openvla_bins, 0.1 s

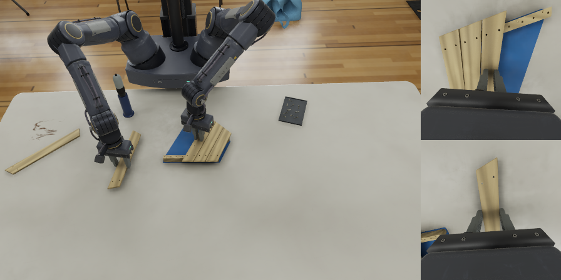R -326 88 1210, 4 63 77, -98 -11 14, 38. L -44 -11 1259, 4 63 77, -92 -29 28, 12. Base. Camera 1011, -4 -63 -77

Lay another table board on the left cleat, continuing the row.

128 128 128 128 128 128 75 128 127 127 128 128 128 28 128 128 128
